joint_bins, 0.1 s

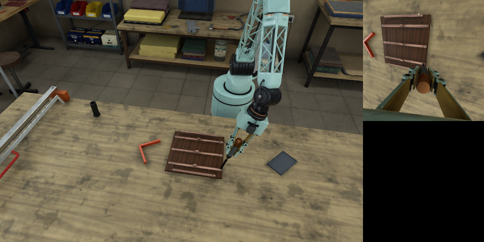R joints 42 23 125 -38 30 41, 422 -492 160, -12 -31 -94, 75 59 -29, 30. Torso joints 10. Base. Camera 856 -1169 1120, -56 45 -70, 63 78 0

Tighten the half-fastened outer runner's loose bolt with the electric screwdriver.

128 128 128 128 128 128 0 128 128 128 128
